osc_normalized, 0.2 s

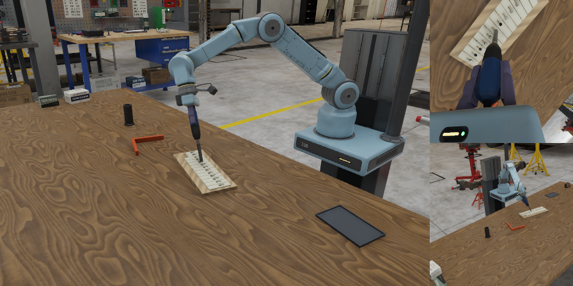R 641 -196 162, 12 44 -89, 68 61 39, 28. Base. Camera 1269 695 551, -58 -71 -40, -78 63 0

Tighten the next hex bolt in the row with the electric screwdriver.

[0.022, 0.045, 0.051, -0.115, 0.040, -0.001, 1.00, 0.000, 0.000, 0.000]
